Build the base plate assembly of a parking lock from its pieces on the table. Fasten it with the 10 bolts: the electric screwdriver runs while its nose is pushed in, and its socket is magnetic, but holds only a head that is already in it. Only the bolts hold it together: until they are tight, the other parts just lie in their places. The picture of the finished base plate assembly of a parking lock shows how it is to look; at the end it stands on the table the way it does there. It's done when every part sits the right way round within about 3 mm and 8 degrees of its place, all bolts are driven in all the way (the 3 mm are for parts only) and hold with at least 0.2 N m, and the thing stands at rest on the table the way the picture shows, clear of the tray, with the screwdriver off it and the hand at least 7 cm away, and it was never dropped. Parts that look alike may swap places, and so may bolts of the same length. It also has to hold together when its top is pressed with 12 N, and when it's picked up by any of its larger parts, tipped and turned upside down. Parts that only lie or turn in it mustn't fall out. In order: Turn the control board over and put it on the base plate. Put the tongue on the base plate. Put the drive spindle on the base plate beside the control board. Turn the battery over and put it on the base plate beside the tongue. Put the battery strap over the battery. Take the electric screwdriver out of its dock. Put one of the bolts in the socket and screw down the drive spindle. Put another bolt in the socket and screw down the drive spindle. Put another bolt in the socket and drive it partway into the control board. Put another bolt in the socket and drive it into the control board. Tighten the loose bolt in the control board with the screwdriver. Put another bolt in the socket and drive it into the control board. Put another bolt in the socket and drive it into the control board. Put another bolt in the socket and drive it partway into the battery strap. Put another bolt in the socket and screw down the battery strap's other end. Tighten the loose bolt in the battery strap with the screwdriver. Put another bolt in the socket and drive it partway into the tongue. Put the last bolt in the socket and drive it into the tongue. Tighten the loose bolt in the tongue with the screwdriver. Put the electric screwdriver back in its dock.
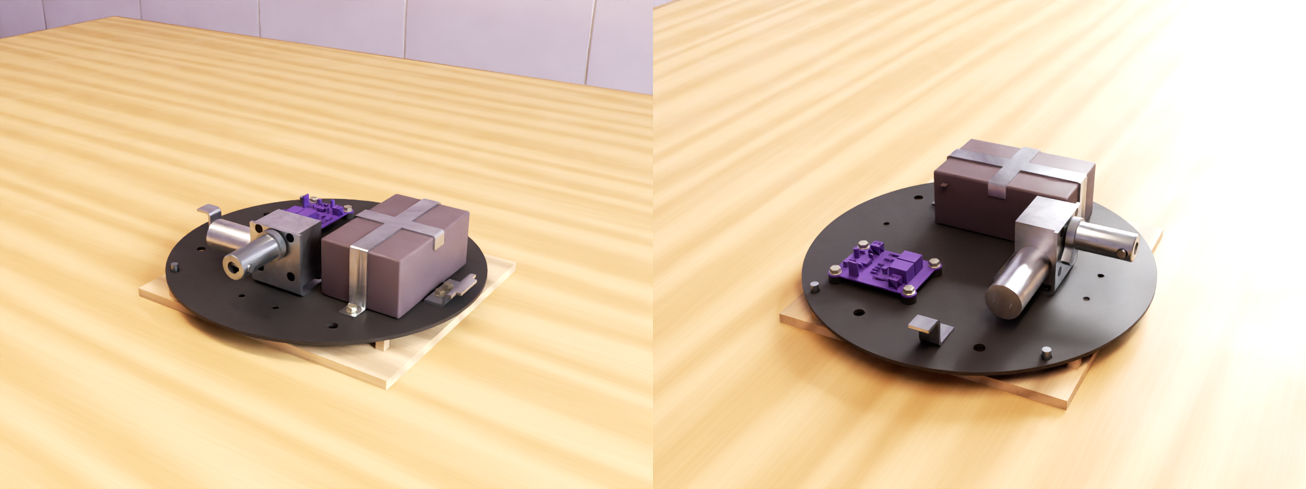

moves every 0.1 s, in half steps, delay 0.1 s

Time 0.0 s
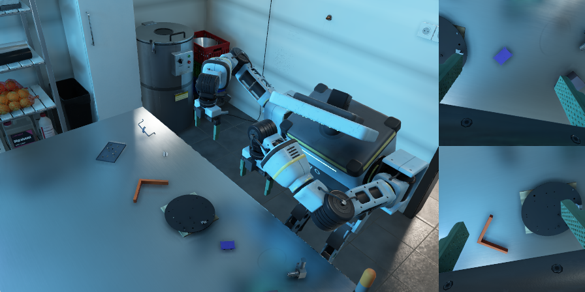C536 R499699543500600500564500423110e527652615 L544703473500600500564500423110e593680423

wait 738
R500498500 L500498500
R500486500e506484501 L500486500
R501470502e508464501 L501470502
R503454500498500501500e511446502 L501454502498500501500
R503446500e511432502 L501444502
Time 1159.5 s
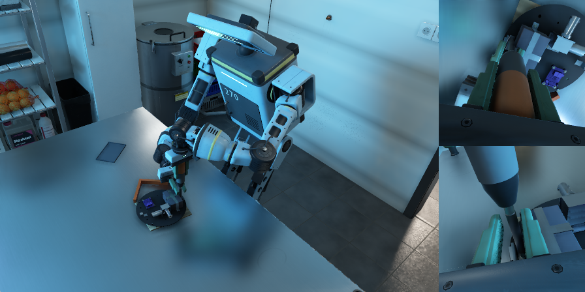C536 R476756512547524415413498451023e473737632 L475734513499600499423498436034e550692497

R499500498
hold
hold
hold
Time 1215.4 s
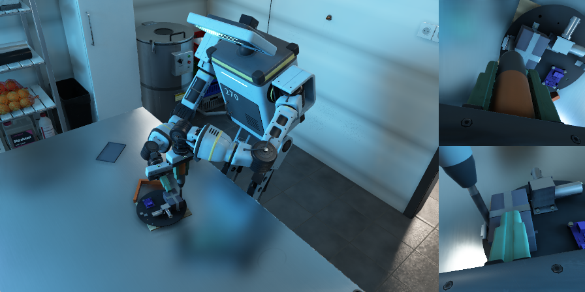C536 R463758515549534419415499448000e468733629 L476734513498600500423499436034e551693497

L497498502498500497500
hold
L497498500
hold
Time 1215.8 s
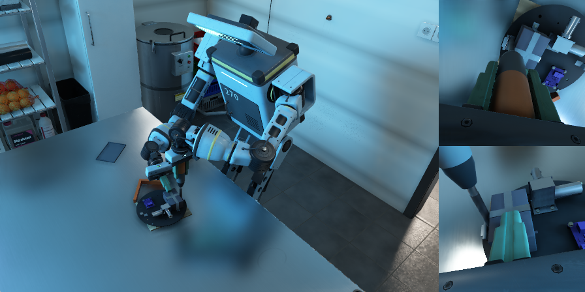C536 R463758514549533419415499448000e468733629 L475734513500600499423499436034e550692498

hold
hold
hold
hold
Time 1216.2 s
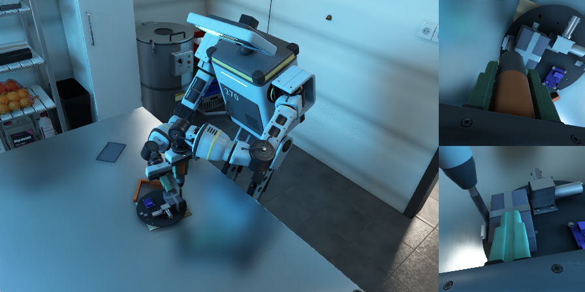C536 R463758514549533419415499448000e468733629 L475734513500600499423499436034e549692498

hold
hold
hold
hold
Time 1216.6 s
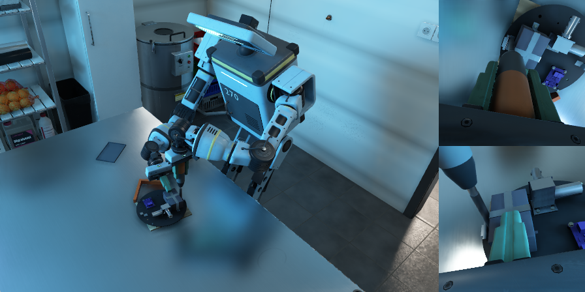C536 R463758514549533419415499448000e468733629 L475734513500600498423499436034e549692498

hold
hold
hold
L499498498500500500500
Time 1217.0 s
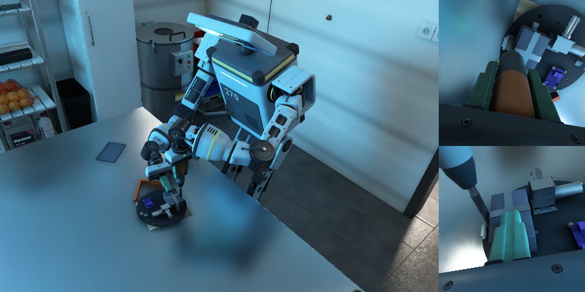C536 R463758514549533419415499448000e468733629 L475734513500600499423499436034e549692498

hold
L502498499498500501500
hold
L502498499498500501500
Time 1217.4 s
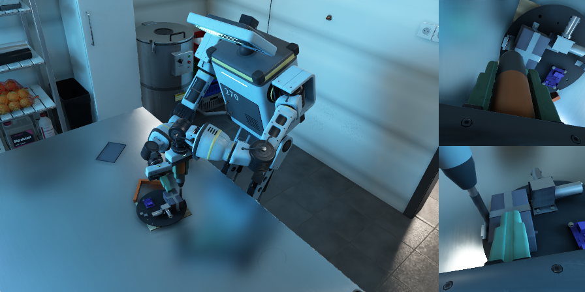C536 R463758514549533419415499448000e468733629 L475734514499600498423498436034e550692498

hold
hold
L499498498500500500500
hold
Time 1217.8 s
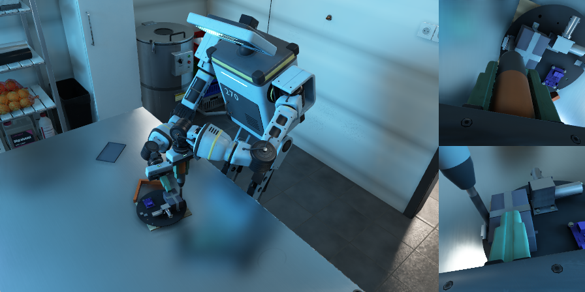C536 R463758514549533419415499448000e468733629 L476734514498600498423497436034e550693497

hold
hold
hold
hold
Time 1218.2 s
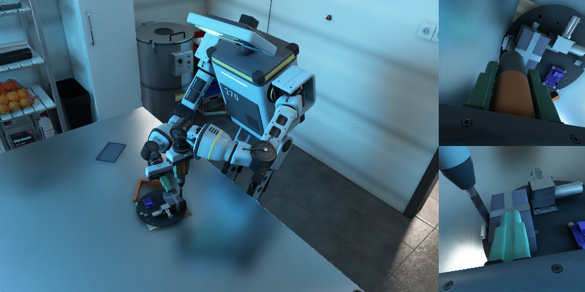C536 R463758514549533419415499448000e468733629 L476734514498600498423497436034e550693497

hold
hold
hold
hold
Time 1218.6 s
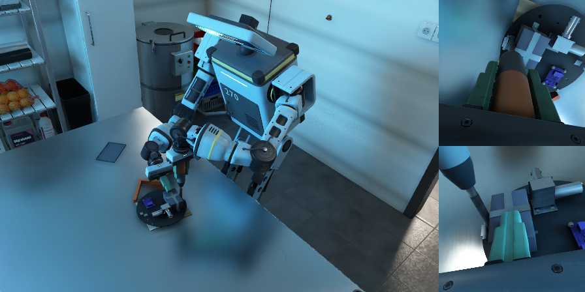C536 R463758514549533419415499448000e468733629 L476734514498600498423497436034e550693497

hold
hold
L502498499498500501500
L503498500
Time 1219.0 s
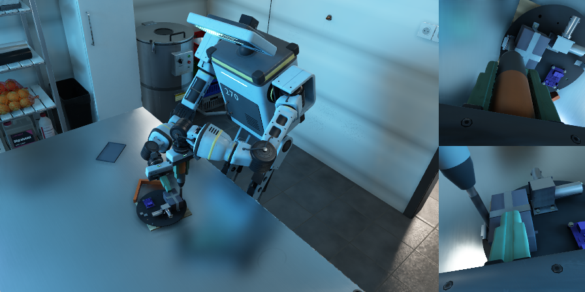C536 R463758514549533419415499448000e468733629 L476734514498600498423497436034e550693497

L502498499498500501500
L500498500498500501500
hold
hold
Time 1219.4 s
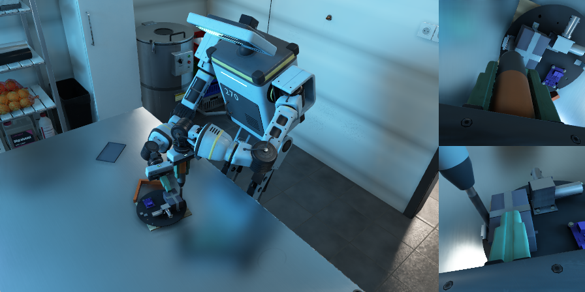C536 R463758514549533419415499448000e468733629 L476734514497600497423496436034e551693497

hold
hold
hold
hold
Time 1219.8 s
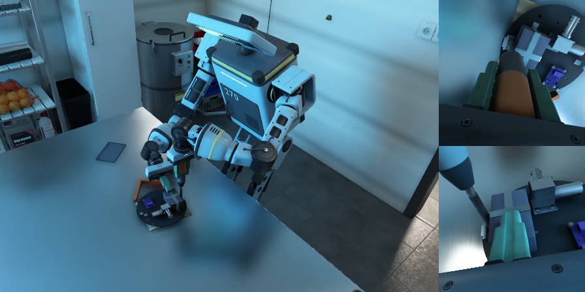C536 R463758514549533419415499448000e468733629 L476734514497600497423496436034e551693497

hold
hold
hold
hold
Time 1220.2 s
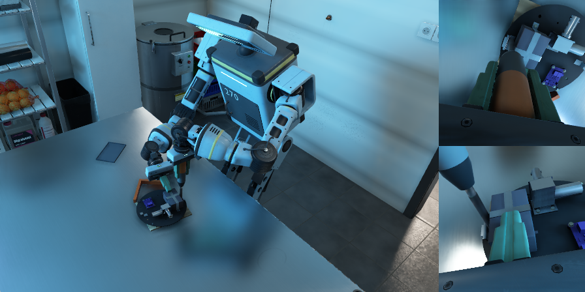C536 R463758514549533419415499448000e468733629 L476734514497600497423496436034e551693497

hold
hold
hold
hold
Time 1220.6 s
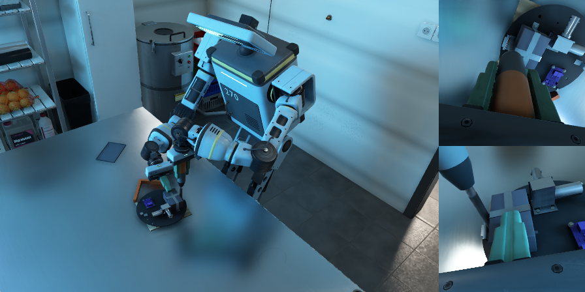C536 R463758514549533419415499448000e468733629 L476734514497600497423496436034e551693497

L499498498500500500500
L498498497502500499500
L496498498
L496498498500500497500
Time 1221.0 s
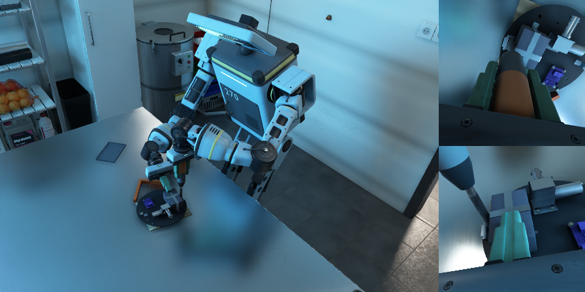C536 R463758514549533419415499448000e468733629 L476734514498600497423496436034e551693497

L495498496502500496500
hold
L498498497
L498498497
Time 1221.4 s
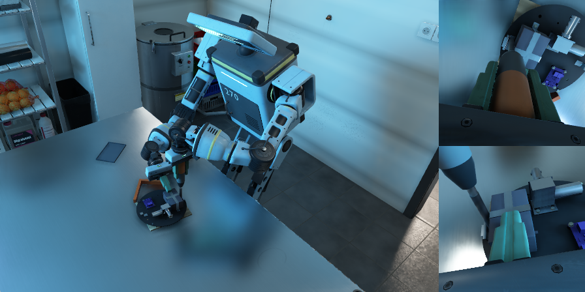C536 R463758514549533419415499448000e468733629 L475734514500600498423498436034e549693498

hold
hold
hold
hold
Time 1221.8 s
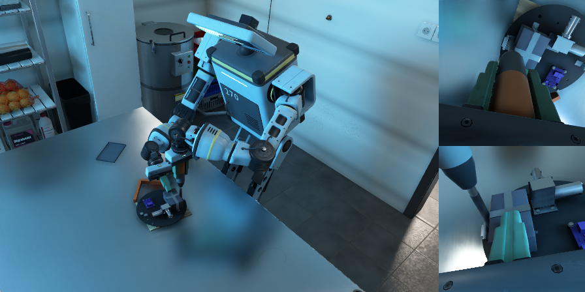C536 R463758514549533419415499448000e468733629 L475734513500600498423499436034e549692498

hold
hold
hold
hold
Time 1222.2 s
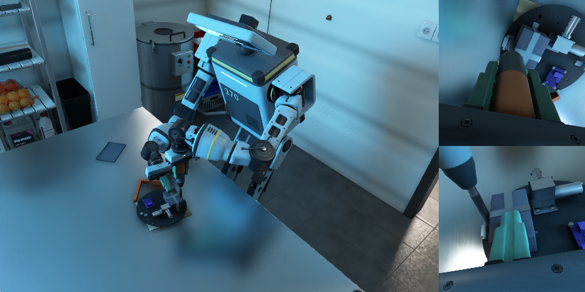C536 R463758514549533419415499448000e468733629 L475734513500600498423499436034e549692498

hold
hold
hold
hold
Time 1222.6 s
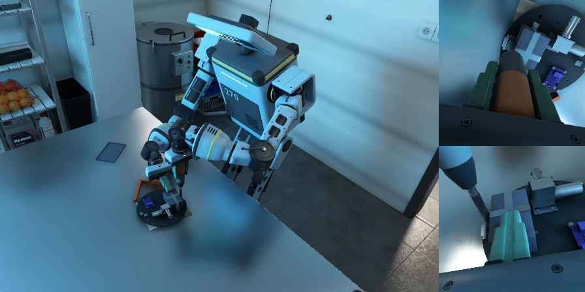C536 R463758514549533419415499448000e468733629 L475734513500600498423499436034e549692498

hold
hold
hold
hold
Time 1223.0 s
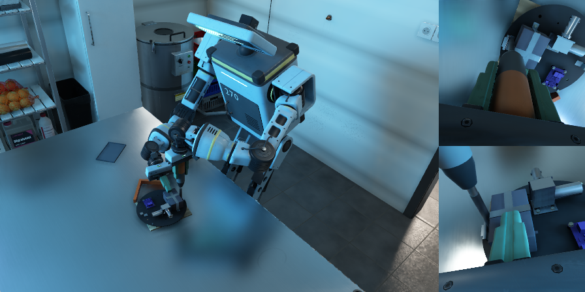C536 R463758514549533419415499448000e468733629 L475734513500600498423499436034e549692498

hold
hold
hold
hold
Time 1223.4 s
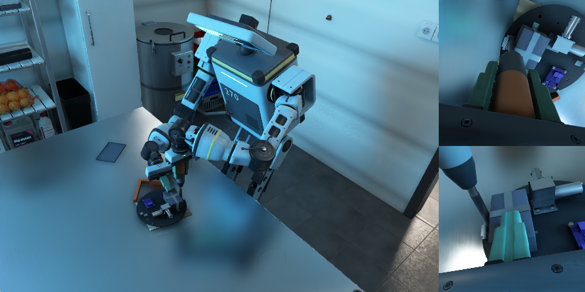C536 R463758514549533419415499448000e468733629 L475734513500600498423499436034e549692498

hold
hold
hold
hold
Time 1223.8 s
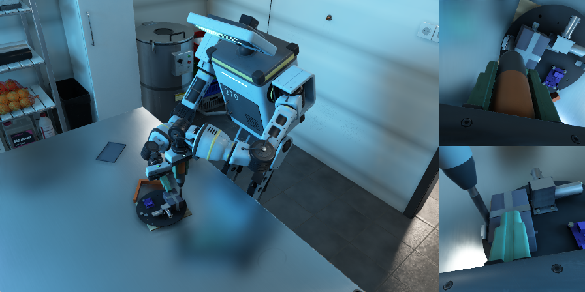C536 R463758514549533419415499448000e468733629 L475734513500600498423499436034e549692498

hold
hold
hold
hold
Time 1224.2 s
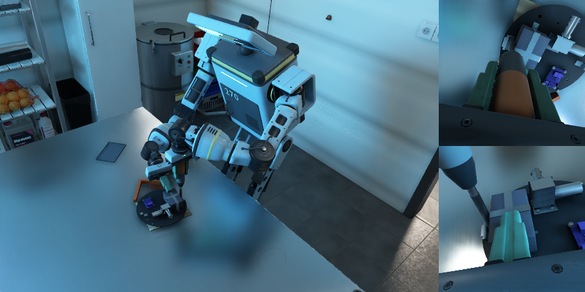C536 R463758514549533419415499448000e468733629 L475734513500600498423499436034e549692498

hold
hold
hold
hold
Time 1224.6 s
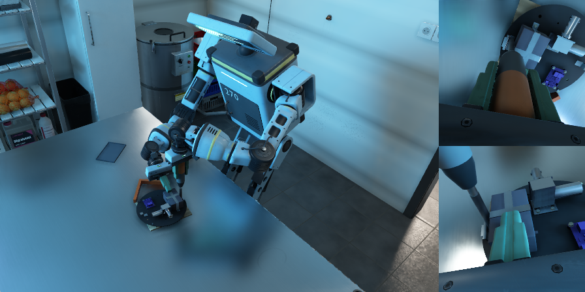C536 R463758514549533419415499448000e468733629 L475734513500600498423499436034e549692498

hold
hold
hold
hold
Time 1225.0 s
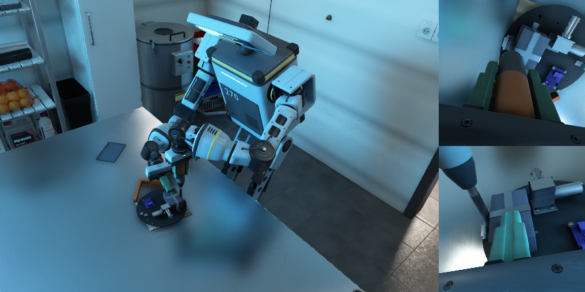C536 R463758514549533419415499448000e468733629 L475734513500600498423499436034e549692498

hold
hold
hold
hold
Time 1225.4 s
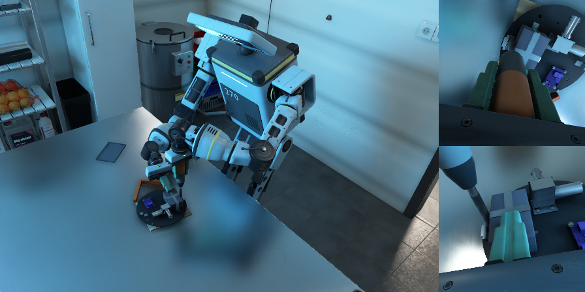C536 R463758514549533419415499448000e468733629 L475734513500600498423499436034e549692498

hold
hold
hold
hold
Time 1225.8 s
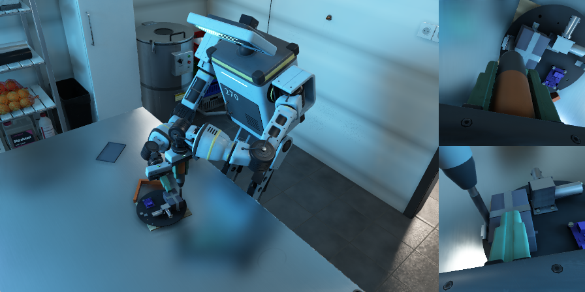C536 R463758514549533419415499448000e468733629 L475734513500600498423499436034e549692498

hold
hold
hold
hold
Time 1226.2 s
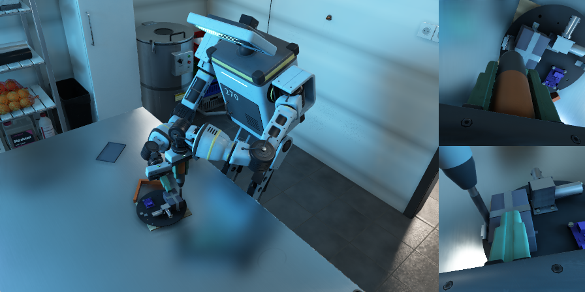C536 R463758514549533419415499448000e468733629 L475734513500600498423499436034e549692498

R500540507
R500544507
R500546507
R500548507
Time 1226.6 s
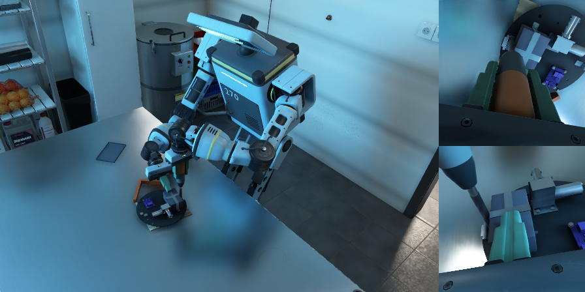C536 R463758514549533419415498448000e468733628 L475734513500600498423499436034e549692498

hold
hold
hold
hold
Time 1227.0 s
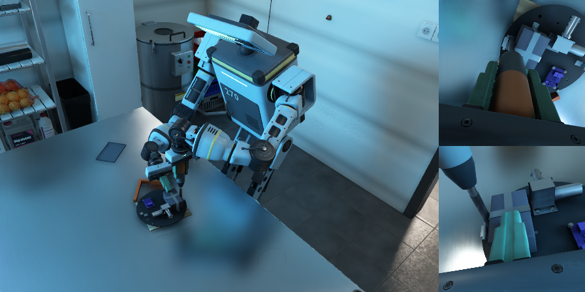C536 R463758514549532419415498448000e468733628 L475734514500600498423499436034e549692498

R502550509
hold
Re513506498
hold
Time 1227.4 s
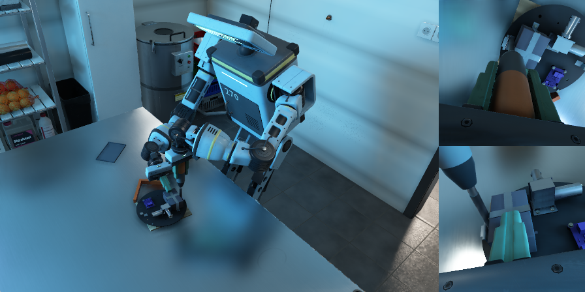C536 R463758514549532419415498448000e468733628 L475734514500600498423499436034e549692498

hold
hold
hold
L498496497502500499500
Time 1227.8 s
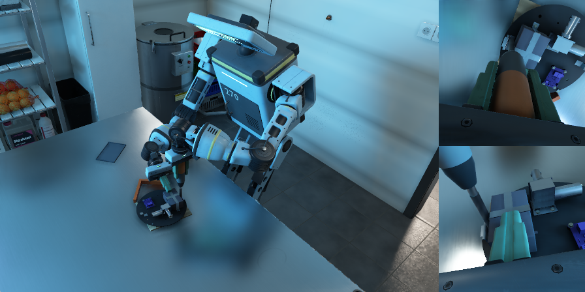C536 R463758514549532419415498448000e470734628 L475734514500600498423498436034e549693498

L499496496
L501494494503500500500
L501492494
L499490496503500500500
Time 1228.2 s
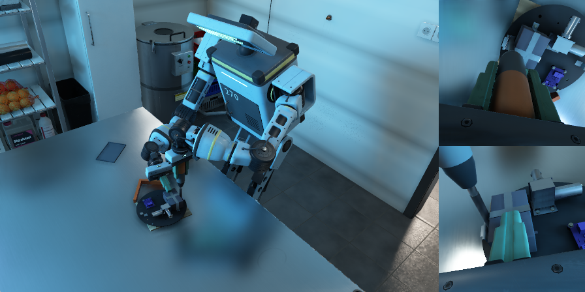C536 R463758514549532419415498448000e470734628 L475734513499600499423499436034e550693497

L499488496
L499486496503500500500
hold
L500484497503500500500
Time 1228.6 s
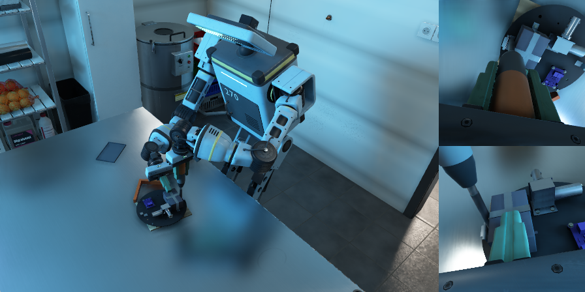C536 R463758514549532419415498448000e470734628 L476734513498600501423499436034e551693497

L502482496
L502482496503500500500
R502550509 L500482497
hold
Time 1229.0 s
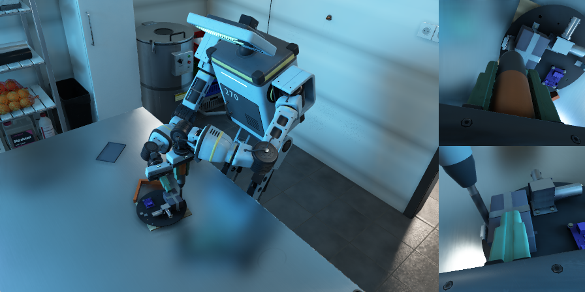C536 R463758514549532419415498448000e470734628 L476734512498600501423499436034e552693497

hold
hold
hold
hold
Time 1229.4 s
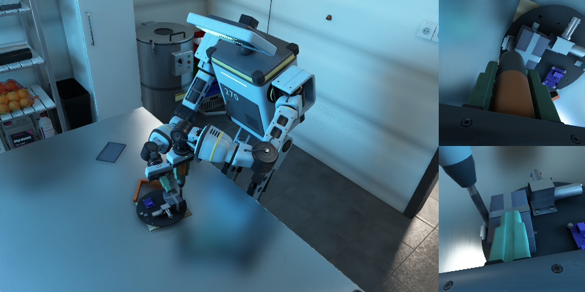C536 R463758514549532419415498448000e470734628 L476734512498600501423499436034e552693497

hold
hold
hold
hold
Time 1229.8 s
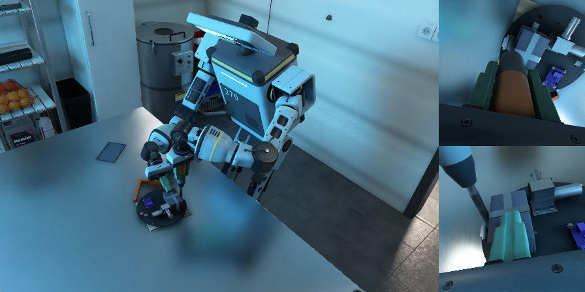C536 R463758514549532419415498448000e470734628 L476734512498600501423499436034e552693497

hold
hold
hold
L500482497503500500500
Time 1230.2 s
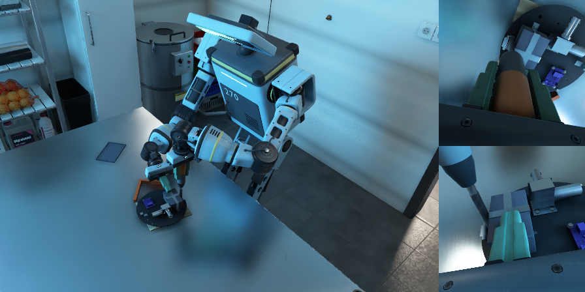C536 R463758514549532419415498448000e470734628 L476734512498600501423499436034e552693497

L501482494
L501482494506500501500
L502482493
hold
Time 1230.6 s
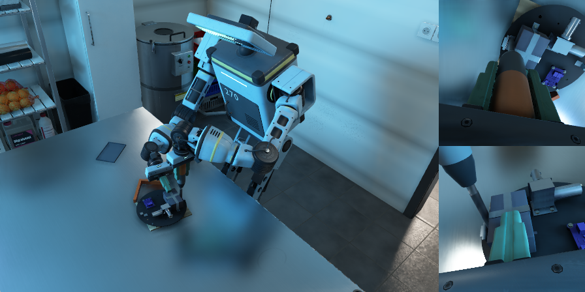C536 R463758514549532419415498448000e470734628 L476734512497600502423499436034e552693497

hold
L499482496503500500500
hold
hold
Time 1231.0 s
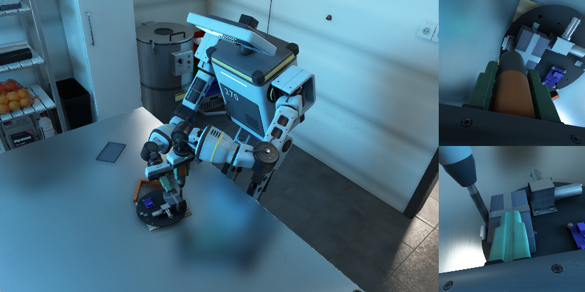C536 R463758514549532419415498448000e470734628 L476734512497600503423499436034e552693496

L502482496
hold
hold
hold
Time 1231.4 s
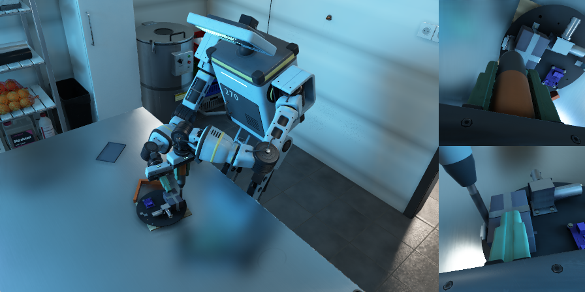C536 R463758514549532419415498448000e470734628 L476734512497600503423499436034e553693496

hold
hold
hold
hold
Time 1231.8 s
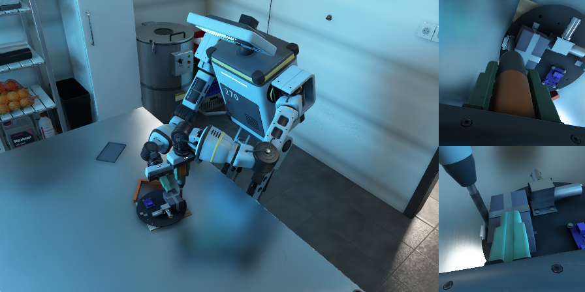C536 R463758514549532419415498448000e470734628 L476734512497600503423499436034e553693496

hold
L501482494506500501500
hold
L502482493
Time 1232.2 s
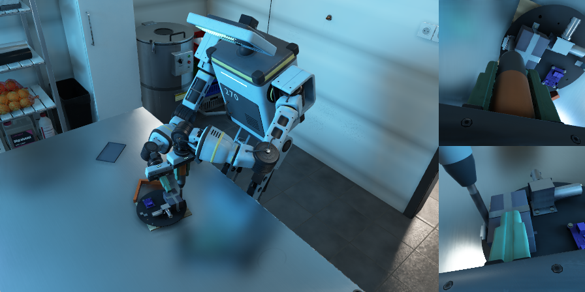C536 R463758514549532419415498448000e470734628 L476734512497600503423499436034e553693496

L502482493505500504500
hold
hold
hold
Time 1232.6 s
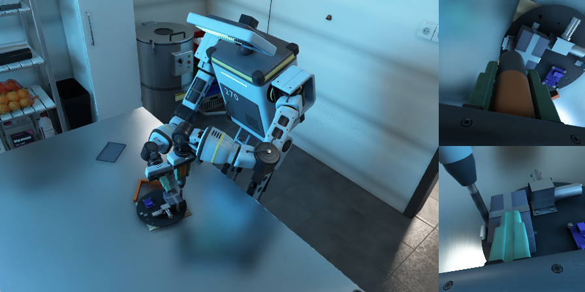C536 R463758514549532419415498448000e470734628 L477734511496600504423499437034e553694496

hold
hold
hold
hold
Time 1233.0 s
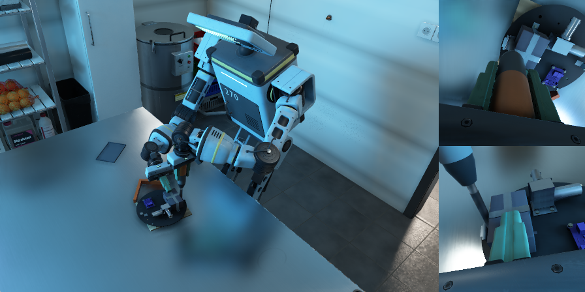C536 R463758514549532419415498448000e470734628 L476734511496600504423500437034e553693496

hold
hold
hold
hold
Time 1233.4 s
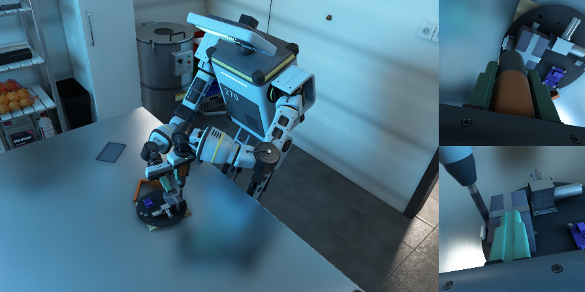C536 R463758514549532419415498448000e470734628 L476734511496600504423500437034e553693496

hold
hold
hold
L502482493507498502500
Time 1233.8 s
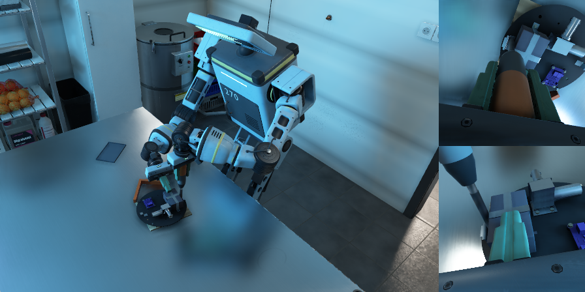C536 R463758514549532419415498448000e470734628 L476734511496600504423500437034e553693496

L503482490
L503482490508500504500
hold
hold
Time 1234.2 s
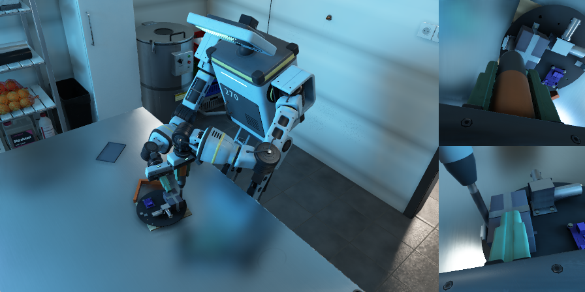C536 R463758514549532419415498448000e470734628 L477734511496600505423500436034e554694496

L502482493
hold
hold
hold
